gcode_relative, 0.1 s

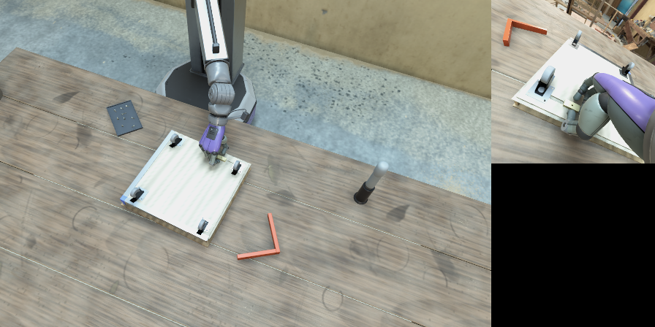R 757 417 38, -2 22 -98, 99 -14 -5, 7, tips 17 29 104, 18 66 105, 7 36 87, -8 31 78, -18 32 70. Base. Camera 1391 686 1107, -51 -14 -85, -35 93 5

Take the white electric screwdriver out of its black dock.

G91 G1 X0.1 Y-0.3 Z0.8 A0.0 B0.0 C0.0 S7.3
